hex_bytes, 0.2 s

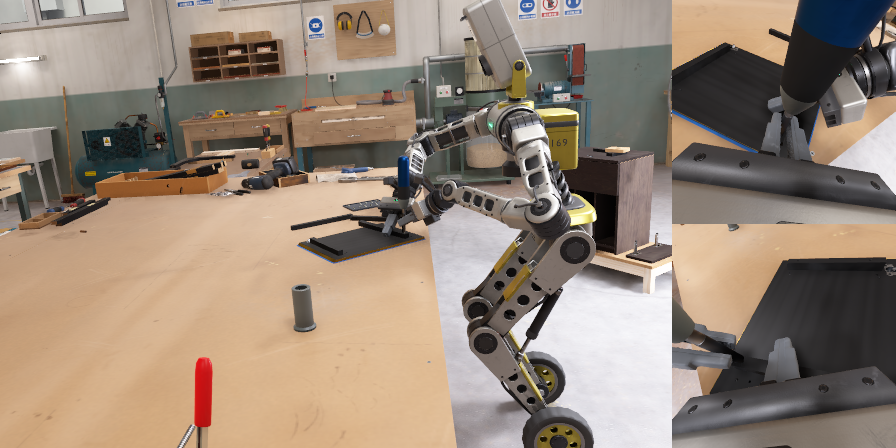R 111 498 1716, -46 58 -68, -83 -1 56, 0. L 163 461 1686, -63 50 60, 70 2 72, 10. Base. Camera 521, -2 26 97, 100 8 0

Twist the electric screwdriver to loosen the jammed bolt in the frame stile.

800800800800800800FFF800800800800800800FFF800800800
